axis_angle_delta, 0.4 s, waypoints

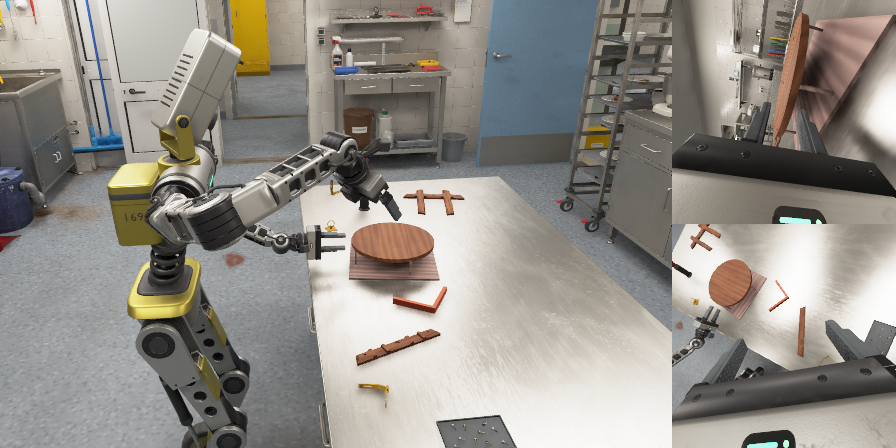R 502 -220 442, 45 43 -78, 59 -80 -10, 110. L 484 320 80, 100 0 -4, -4 0 -100, 37. Base. Camera 294 -1349 926, 9 90 -42, 99 -11 -1

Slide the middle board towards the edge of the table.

right position: 2.8 -7.1 -0.8; rotation: 0.21 -0.82 0.53 15.1
left position: 0.6 0.1 -0.3
